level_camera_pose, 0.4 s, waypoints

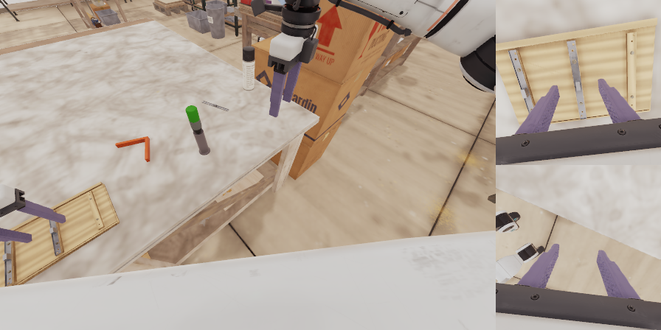R 93 284 403, -2 100 1, 56 0 83, 70. L -593 498 121, 0 100 0, 76 -1 65, 72. Base. Camera 551, 0 82 57, 100 0 0
R523571351498600501556500583070 L352624280500600500576499565072 B500500500

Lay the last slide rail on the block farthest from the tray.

L351613280500600501576499565090
